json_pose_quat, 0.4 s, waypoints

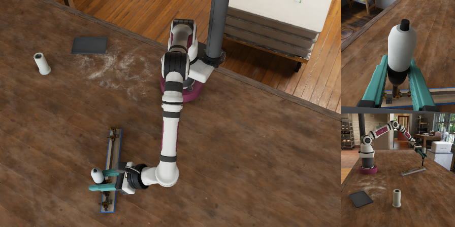R 540 -3 906, 33 -82 -47, -93 -37 0, 30. Camera 763 382 1848, -48 -27 -84, -49 87 -1
{"arm": {"position": [0.540, -0.003, 0.906], "rotation": [0.289, 0.710, -0.480, 0.426], "gripper": 0.030}}

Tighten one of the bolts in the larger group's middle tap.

{"arm": {"position": [0.539, -0.002, 0.904], "gripper": 0.000}}
